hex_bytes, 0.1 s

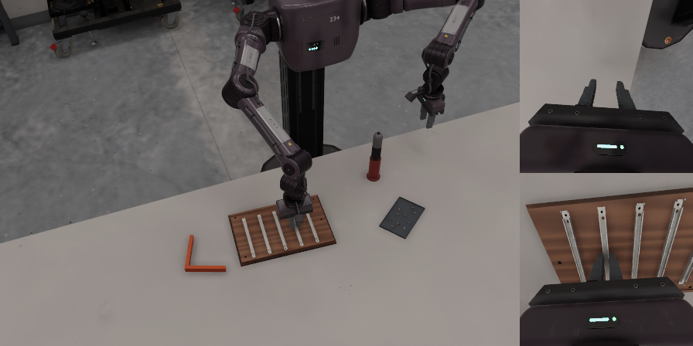R 10 1536 1130, 0 100 0, -97 0 -24, 9. L 490 1421 1472, 0 100 0, -28 0 96, 36. Base. Camera 2324, -5 75 66, 100 7 0

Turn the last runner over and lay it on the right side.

800800800800800800FFE800800800800800800AB7800800800
